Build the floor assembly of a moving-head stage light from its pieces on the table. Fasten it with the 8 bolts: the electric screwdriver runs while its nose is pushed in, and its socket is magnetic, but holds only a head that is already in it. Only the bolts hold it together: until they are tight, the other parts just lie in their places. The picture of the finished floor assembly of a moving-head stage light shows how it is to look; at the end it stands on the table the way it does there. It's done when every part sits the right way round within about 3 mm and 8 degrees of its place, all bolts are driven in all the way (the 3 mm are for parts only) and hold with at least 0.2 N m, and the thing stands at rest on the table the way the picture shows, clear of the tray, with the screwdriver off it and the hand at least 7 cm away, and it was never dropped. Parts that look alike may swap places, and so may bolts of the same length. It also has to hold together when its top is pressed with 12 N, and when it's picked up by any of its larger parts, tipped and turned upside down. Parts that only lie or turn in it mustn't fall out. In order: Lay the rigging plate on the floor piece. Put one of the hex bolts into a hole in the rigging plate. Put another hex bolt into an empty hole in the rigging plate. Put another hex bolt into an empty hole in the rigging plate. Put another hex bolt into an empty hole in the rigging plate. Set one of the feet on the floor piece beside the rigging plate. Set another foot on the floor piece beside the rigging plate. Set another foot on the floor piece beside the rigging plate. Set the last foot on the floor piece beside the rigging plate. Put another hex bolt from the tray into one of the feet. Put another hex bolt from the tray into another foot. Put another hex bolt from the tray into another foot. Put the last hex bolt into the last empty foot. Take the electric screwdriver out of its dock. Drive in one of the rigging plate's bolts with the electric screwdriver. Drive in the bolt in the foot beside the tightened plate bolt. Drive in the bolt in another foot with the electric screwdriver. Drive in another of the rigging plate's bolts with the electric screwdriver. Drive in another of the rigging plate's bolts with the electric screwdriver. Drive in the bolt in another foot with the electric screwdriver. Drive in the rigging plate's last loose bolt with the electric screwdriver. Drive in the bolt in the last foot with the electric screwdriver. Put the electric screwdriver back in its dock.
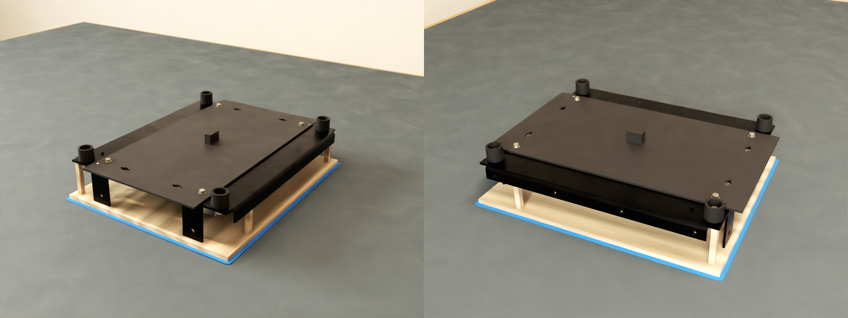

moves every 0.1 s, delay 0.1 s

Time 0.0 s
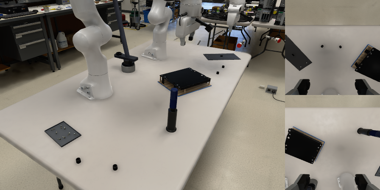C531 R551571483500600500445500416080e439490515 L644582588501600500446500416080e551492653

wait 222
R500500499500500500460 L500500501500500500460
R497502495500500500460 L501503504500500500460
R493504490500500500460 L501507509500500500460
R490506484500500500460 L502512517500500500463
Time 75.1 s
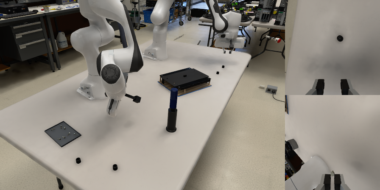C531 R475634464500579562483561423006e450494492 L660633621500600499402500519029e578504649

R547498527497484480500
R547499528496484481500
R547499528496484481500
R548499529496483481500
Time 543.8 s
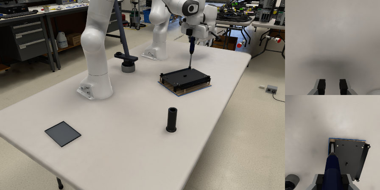C531 R580599575500600500555500416029e481504524 L626626648501600500420501439025e548491665

R499501499
R500501499
hold
R501501500
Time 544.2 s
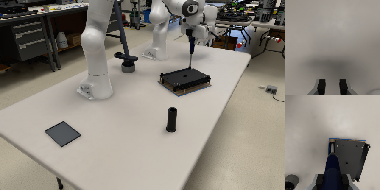C531 R580599575500600500555500416029e481504523 L626626648501600500420501439025e548491665

hold
R500501501
hold
hold
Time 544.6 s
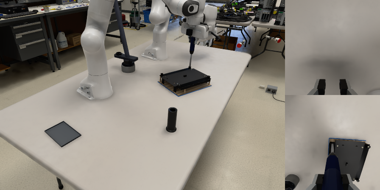C531 R580599575500600499555500416029e482504524 L626626648501600500420501439025e548491665

R499500500
hold
R500500500
hold
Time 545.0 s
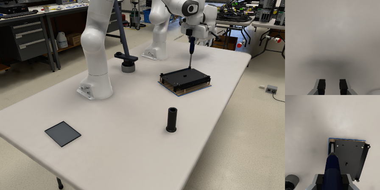C531 R580599575500600500555499416029e481504524 L626626648501600500420501439025e548491665

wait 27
R500502500
R500503500
R500504500
hold
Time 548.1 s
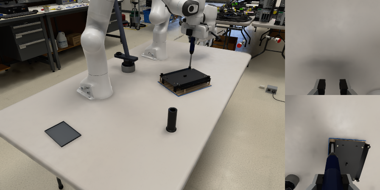C531 R580600575500600499555500416029e482504524 L626626648501600500420501439025e548491665

R499504500
hold
R499504500
R500504500
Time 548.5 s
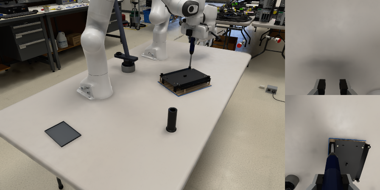C531 R580600575500600499555499416029e482504524 L626625648501600500420501439025e548491665

hold
hold
R499504500
R499505500
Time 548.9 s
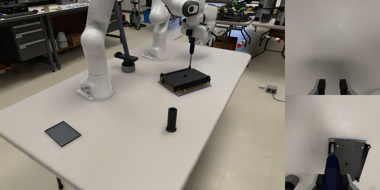C531 R580600575500600499555500416029e482504524 L626625648501600500420501439025e548491665

hold
hold
hold
hold
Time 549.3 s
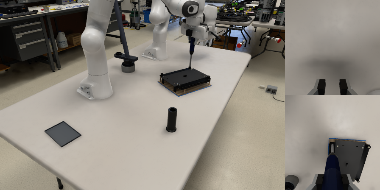C531 R580600575500600499555499416029e482504524 L626625648501600500420501439025e548491665

R500505499
hold
hold
hold
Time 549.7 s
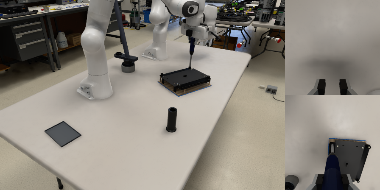C531 R580600575500600500555500416029e482504524 L626625648501600500420501439025e548491665

R499505500
hold
hold
hold
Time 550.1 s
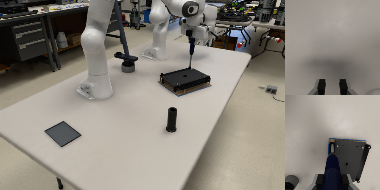C531 R580601575500600500555500416029e482504524 L626625648501600500420501439025e548491665

R500505500
hold
hold
hold
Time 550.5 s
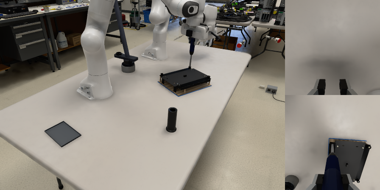C531 R581601575500600499555500416029e482504524 L626625648501600500420501439025e548491665

hold
R499505500
hold
hold
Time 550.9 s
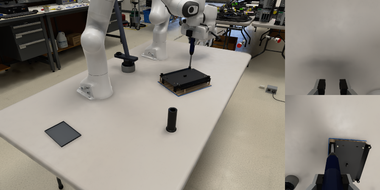C531 R580601575500600499555499416029e482504524 L626625648501600500420501439025e548491665

R500505499
hold
hold
R499505500
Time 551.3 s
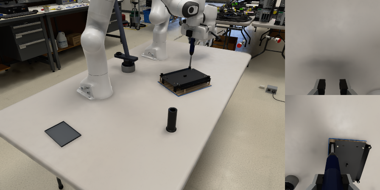C531 R581601575500600500555500416029e482504524 L626625648501600500420501439025e548491665

hold
hold
R500505500
hold
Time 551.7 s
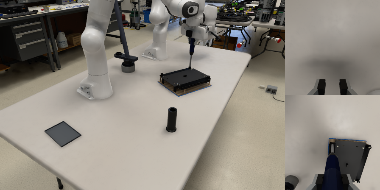C531 R580601575500600500555500416029e482504524 L626625648501600500420501439025e548491665

hold
R499506500
hold
hold
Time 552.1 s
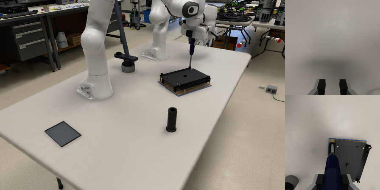C531 R580601575500600499555499416029e482504524 L626625648501600500420501439025e548491665

hold
hold
hold
hold
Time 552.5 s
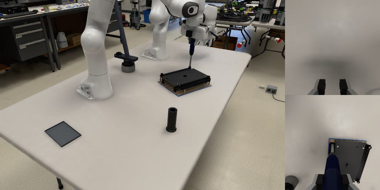C531 R580602575500600499555499416029e482504524 L626625648501600500420501439025e548491665

hold
hold
hold
hold
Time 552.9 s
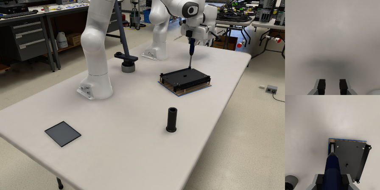C531 R580602575500600499555499417029e482504524 L626625648501600500420501439025e548491665

hold
hold
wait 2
Re504502495
hold
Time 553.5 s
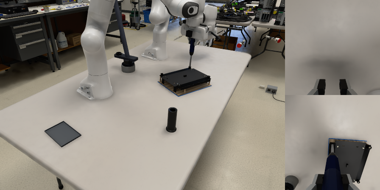C531 R580602575500600499555499416029e483504523 L626625648501600500420501439025e548491665

R500506499
hold
hold
hold
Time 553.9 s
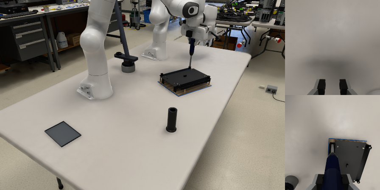C531 R581602575500600499555500416029e483505523 L626625648501600500420501439025e548491665

hold
hold
hold
hold
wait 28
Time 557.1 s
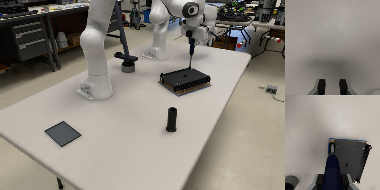C531 R580602575500600499555500416029e483505523 L626625648501600500420501439025e548491665

hold
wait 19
R499500499
R500494499
R501490496
